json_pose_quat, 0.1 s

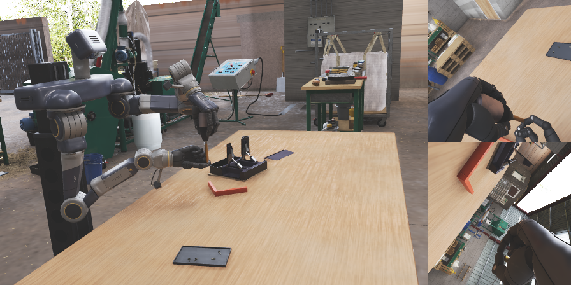R 539 -76 159, 96 -26 -10, 26 97 0, 0, tips 18 41 106, 19 54 108, 7 44 67, -10 42 61, -22 41 54. L 532 -77 282, -2 1 -100, -91 41 2, 27, tips 15 -25 124, 24 -67 126, 6 -67 125, -11 -43 56, -22 -42 51. Base. Camera 914 -1442 580, -24 94 -23, 97 23 -6
{"right": {"position": [0.539, -0.076, 0.159], "rotation": [0.665, 0.099, 0.736, -0.086], "gripper": 0.000, "thumb": [0.018, 0.041, 0.106], "index": [0.019, 0.054, 0.108], "middle": [0.007, 0.044, 0.067], "ring": [-0.010, 0.042, 0.061], "little": [-0.022, 0.041, 0.054]}, "left": {"position": [0.532, -0.077, 0.282], "rotation": [0.006, 0.541, -0.841, -0.011], "gripper": 0.027, "thumb": [0.015, -0.025, 0.124], "index": [0.024, -0.067, 0.126], "middle": [0.006, -0.067, 0.125], "ring": [-0.011, -0.043, 0.056], "little": [-0.022, -0.042, 0.051]}, "base": [0.000, 0.000, 0.000]}

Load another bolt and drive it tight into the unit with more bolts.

{"right": {"thumb": [0.018, 0.042, 0.105], "index": [0.019, 0.052, 0.107], "middle": [0.007, 0.044, 0.068], "little": [-0.021, 0.041, 0.054]}, "left": {"rotation": [0.006, 0.542, -0.840, -0.010], "gripper": 0.013, "thumb": [0.017, -0.046, 0.118], "index": [0.023, -0.057, 0.122], "middle": [0.006, -0.059, 0.123], "little": [-0.021, -0.041, 0.051]}}
